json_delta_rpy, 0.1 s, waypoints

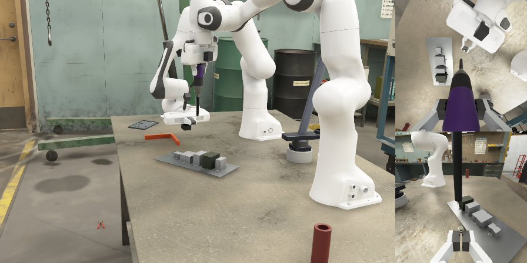R 397 -198 883, -19 98 -7, 98 19 0, 3. L 383 -154 1101, 1 -1 -100, -75 -66 0, 37. Camera 793 1525 1346, -23 -93 -27, -97 23 1

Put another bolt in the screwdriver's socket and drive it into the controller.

{"right": {"position": {"x": -10.2, "y": 30.0, "z": 3.4}, "rotation": {"roll": 3.3, "pitch": 0.7, "yaw": -0.8}, "grip": 0.07}, "left": {"position": {"x": 0.3, "y": 0.2, "z": 1.2}, "rotation": {"roll": 0.7, "pitch": 0.2, "yaw": -0.3}, "grip": 0.00}}
